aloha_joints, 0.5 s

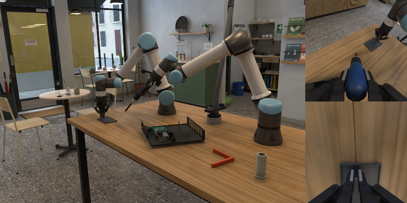R joints -41 17 122 139 90 51, 514 -640 34, 1 0 -100, -100 4 -1, 8. L joints 53 23 96 162 93 15, 410 -250 258, 45 -52 -72, -64 -75 14, 32. Camera 1423 1109 567, -61 -76 -22, -78 63 -3
[0.926, 0.402, 1.677, 2.836, 1.616, 0.257, 0.38, -0.720, 0.300, 2.122, 2.428, 1.568, 0.896, 0.09]

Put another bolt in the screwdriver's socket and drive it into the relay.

[0.926, 0.401, 1.679, 2.840, 1.616, 0.257, 0.00, -0.721, 0.314, 2.129, 2.448, 1.568, 0.897, 0.10]
